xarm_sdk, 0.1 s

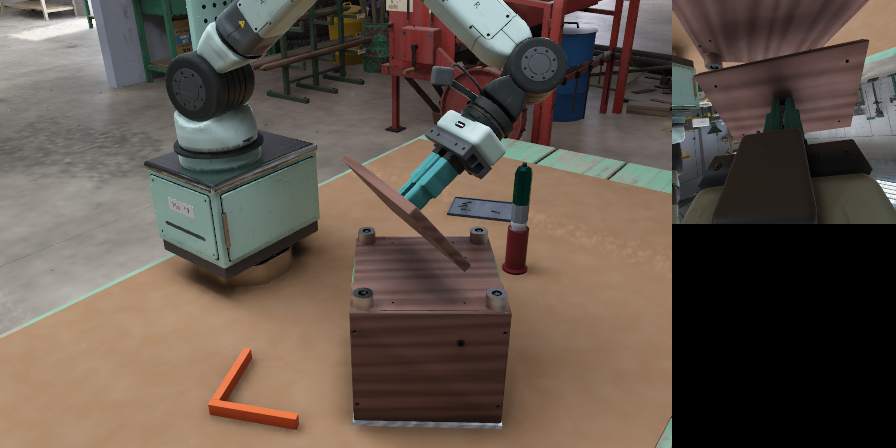R 465 -80 299, -35 -70 -63, 89 -45 1, 7. Camera 890 -694 634, -61 66 -45, 75 66 -4
arm.set_servo_cartesian([464.6, -80.3, 298.6, 179.5, 51.1, 62.7])
arm.set_gripper_position(67)

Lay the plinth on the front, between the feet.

arm.set_servo_cartesian([473.8, -74.6, 288.7, 179.3, 38.9, 56.4])
arm.set_gripper_position(0)
